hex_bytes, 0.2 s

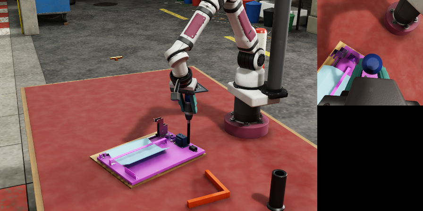R 95 537 1253, 19 88 42, 91 0 -41, 30. Camera 1456, -1 38 92, 100 2 0

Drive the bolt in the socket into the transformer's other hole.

7F08077FC800800800FFF
